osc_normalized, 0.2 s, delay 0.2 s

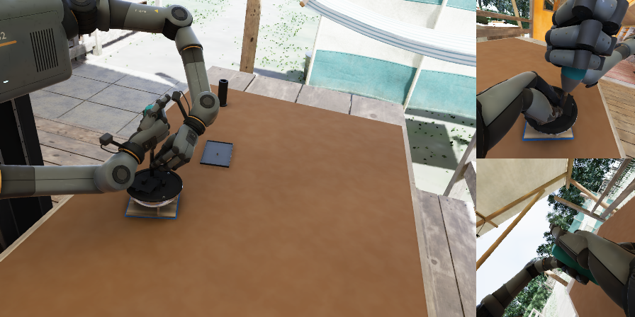R 444 98 1022, -67 66 34, 73 66 17, 0, tips 68 95 78, 24 36 85, 6 26 71, -12 22 64. L 486 69 866, -53 -51 -67, -69 72 -1, 0, tips 17 -38 123, 24 -55 126, 6 -46 123, -14 -43 56. Base. Camera 1046 -617 1478, -35 76 -55, 87 48 10

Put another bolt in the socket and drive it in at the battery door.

[0.000, 0.000, 0.000, 0.000, 0.000, 0.000, 1.00, 0.000, 0.000, 0.000, 0.000, 0.000, 0.000, 0.000, 0.000, 0.000, 0.000, 0.000, 0.000, 0.000, 0.000, 0.000, 0.000, 0.000, 0.000, 0.35, 0.006, 0.086, 0.000, 0.000, -0.036, -0.006, 0.000, -0.083, 0.002, 0.000, 0.000, 0.019, 0.000, 0.000, 0.000]
